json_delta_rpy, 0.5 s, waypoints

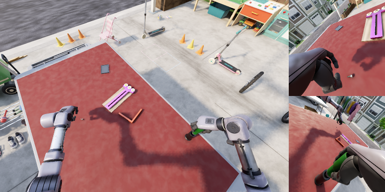R 425 -310 929, -1 4 -100, 37 93 3, 23, tips 14 27 124, 22 65 126, 5 66 126, -12 43 56, -28 40 51. L 563 491 828, 0 0 -100, -99 -12 0, 5, tips 15 -32 108, 22 -61 110, 5 -44 74, -11 -40 66, -27 -38 60. Base. Head 0 58. Camera 229 0 1627, 53 0 -85, 0 -100 0

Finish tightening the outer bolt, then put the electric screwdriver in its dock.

{"right": {"position": {"x": 0.6, "y": -0.8, "z": -11.0}, "grip": 0.09, "thumb": {"thumb_x": 3.1, "thumb_y": 27.0, "thumb_z": -10.0}, "index": {"index_x": -1.0, "index_y": -15.7, "index_z": -5.2}, "middle": {"middle_x": 0.0, "middle_y": -14.2, "middle_z": -5.3}, "ring": {"ring_x": 0.1, "ring_y": 0.0, "ring_z": -0.1}, "little": {"little_x": 0.3, "little_y": -0.3, "little_z": 0.0}}, "left": {"position": {"x": 0.2, "y": -0.2, "z": 0.0}, "grip": 0.06, "thumb": {"thumb_x": 0.1, "thumb_y": 0.1, "thumb_z": -0.1}, "index": {"index_x": -0.1, "index_y": -0.1, "index_z": 0.1}, "middle": {"middle_x": 0.0, "middle_y": 0.0, "middle_z": 0.1}, "ring": {"ring_x": 0.0, "ring_y": 0.0, "ring_z": 0.1}, "little": {"little_x": 0.0, "little_y": 0.0, "little_z": 0.1}}, "base": {"forward": 0.1, "left": -0.1, "turn_left": 0.0}, "head": {"pan": 0.2, "tilt": 0.0}}
